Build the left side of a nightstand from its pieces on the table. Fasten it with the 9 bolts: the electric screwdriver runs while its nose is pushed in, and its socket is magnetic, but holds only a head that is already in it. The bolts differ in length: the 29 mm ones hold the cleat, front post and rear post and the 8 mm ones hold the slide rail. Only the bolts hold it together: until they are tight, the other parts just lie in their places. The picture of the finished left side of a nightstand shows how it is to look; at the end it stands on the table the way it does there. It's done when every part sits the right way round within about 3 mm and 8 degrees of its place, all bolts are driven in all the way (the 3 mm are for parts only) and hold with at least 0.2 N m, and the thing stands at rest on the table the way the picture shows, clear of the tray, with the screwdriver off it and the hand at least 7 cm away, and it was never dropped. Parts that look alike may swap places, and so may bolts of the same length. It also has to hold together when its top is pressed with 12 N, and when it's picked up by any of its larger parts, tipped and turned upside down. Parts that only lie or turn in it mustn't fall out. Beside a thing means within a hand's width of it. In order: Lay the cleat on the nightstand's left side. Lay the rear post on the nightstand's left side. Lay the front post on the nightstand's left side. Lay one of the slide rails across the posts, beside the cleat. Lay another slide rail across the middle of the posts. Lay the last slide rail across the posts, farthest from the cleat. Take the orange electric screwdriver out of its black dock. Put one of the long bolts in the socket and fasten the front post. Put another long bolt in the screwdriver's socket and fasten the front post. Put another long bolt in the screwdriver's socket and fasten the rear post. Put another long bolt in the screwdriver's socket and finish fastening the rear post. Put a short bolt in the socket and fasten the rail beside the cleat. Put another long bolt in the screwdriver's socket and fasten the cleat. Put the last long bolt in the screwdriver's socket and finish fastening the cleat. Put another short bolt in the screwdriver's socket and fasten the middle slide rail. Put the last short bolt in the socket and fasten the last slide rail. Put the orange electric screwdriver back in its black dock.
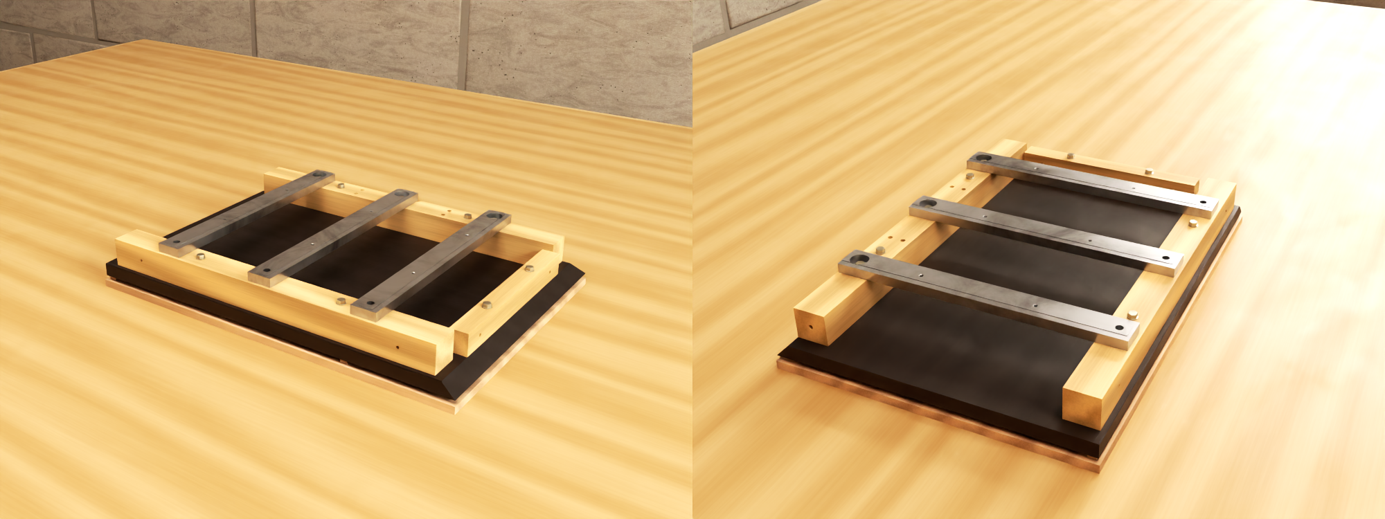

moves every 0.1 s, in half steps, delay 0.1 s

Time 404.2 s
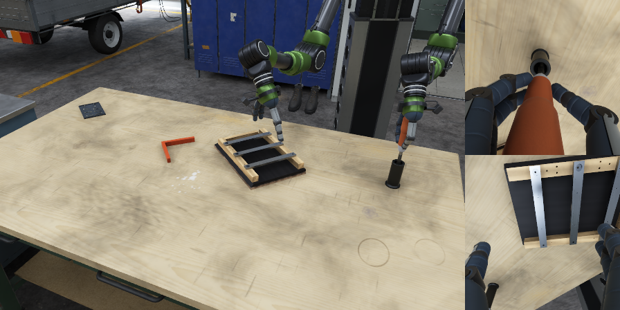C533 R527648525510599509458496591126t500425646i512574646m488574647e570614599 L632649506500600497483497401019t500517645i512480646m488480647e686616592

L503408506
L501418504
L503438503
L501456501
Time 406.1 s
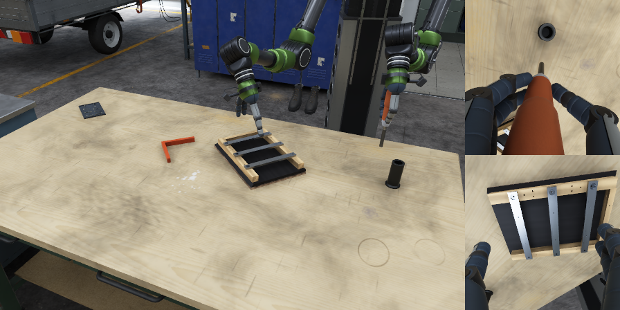C533 R506648536510599509461496592126t500425646i512574646m488574647e551614608 L610633513500600497480497402019t500517645i512480646m488480647e664614594

B483447485
B482443485
B482441484
B482440483
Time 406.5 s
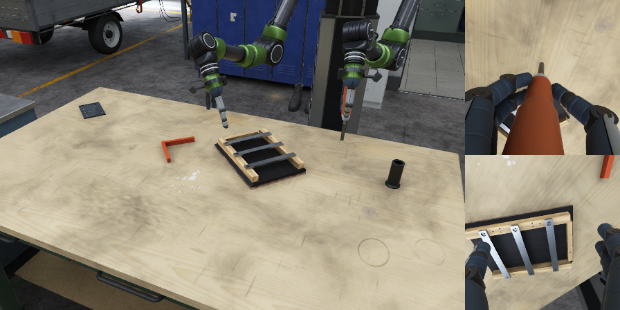C533 R477648552511599508465496594126t500425646i512574646m488574647e526614622 L580633525500600497475497403019t500517645i512480646m488480647e637614603

B482440483
B482442484
B483445485
B484449486
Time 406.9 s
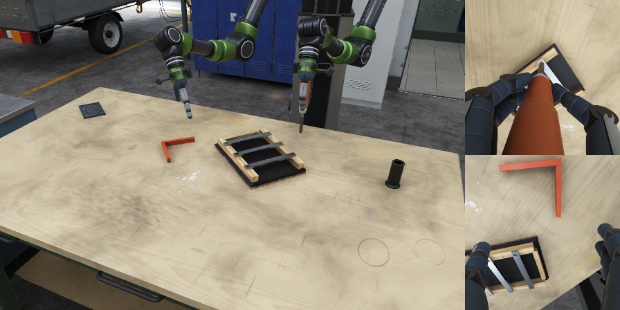C533 R448649571511599507470496595126t500425646i512574646m488574647e500614638 L549633539500600497471497404019t500517645i512480646m488480647e610614614

B486454488
B488461489
B490468491
B493476493
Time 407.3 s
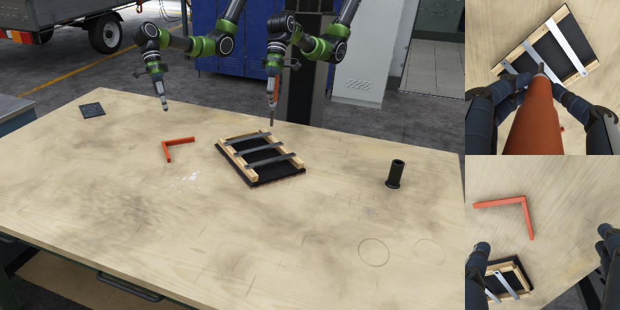C533 R428649585512599507473496596126t500425646i512574646m488574647e483614650 L528633549500600497467497405019t500517645i512480646m488480647e592614622

B496484496
B498492498
B499495499
B499491497
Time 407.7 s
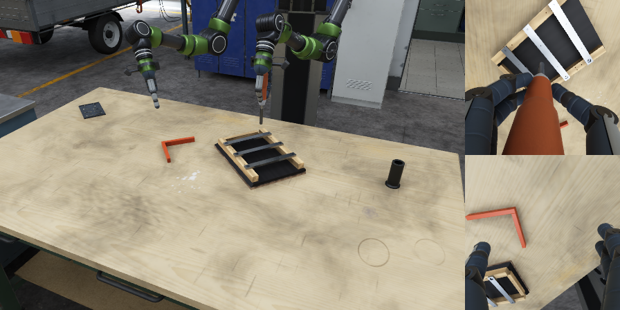C533 R423648588511599507474496596126t500425646i512574646m488574647e478614653 L523633552499600497467497406019t500517645i512480646m488480647e587614624

B498482495
B497473493
B496465491
B495459489
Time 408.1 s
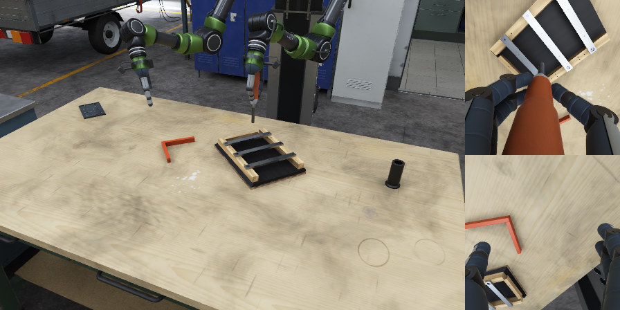C533 R411648595511599507476496597126t500425646i512574646m488574647e467614659 L511633556499600498465497406019t500517645i512480646m488480647e575614627

B494453487
B494448486
B493444485
B493442484
